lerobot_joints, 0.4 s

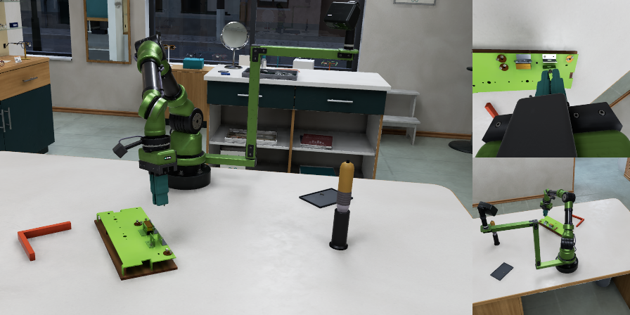R joints 22 36 38 85 -38 70 -138, 494 46 139, 10 10 -99, 68 72 14, 6. Camera 1586 345 612, -95 -10 -31, -12 99 4
{"j1.pos": 22.5, "j2.pos": 36.0, "j3.pos": 37.7, "j4.pos": 85.1, "j5.pos": -38.5, "j6.pos": 70.3, "j7.pos": -138.5, "grip.pos": 7}

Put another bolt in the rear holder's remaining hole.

{"j1.pos": 20.3, "j2.pos": 50.3, "j3.pos": 32.0, "j4.pos": 69.6, "j5.pos": -39.7, "j6.pos": 83.2, "j7.pos": -140.0, "grip.pos": 0}
